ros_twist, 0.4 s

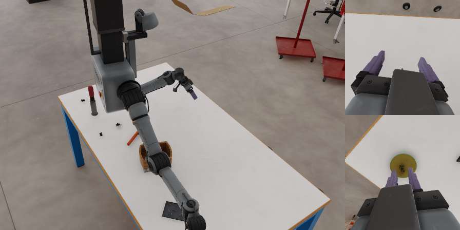R 115 -870 821, 0 -1 -100, 25 97 0, 32. L 579 165 885, 49 -8 -87, -2 -100 8, 94. Base. Camera -298 -1534 2277, 30 71 -64, 93 -37 3

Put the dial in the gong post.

right_twist: {linear: {x: 0.000, y: -0.006, z: -0.052}, angular: {x: 0.01, y: 0.02, z: -0.20}}
right_gripper: {position: 0.032}
left_twist: {linear: {x: 0.000, y: 0.000, z: 0.000}, angular: {x: 0.00, y: 0.00, z: 0.00}}
left_gripper: {position: 0.094}
cmd_vel: {linear: {x: 0.000, y: 0.000}, angular: {z: 0.000}}
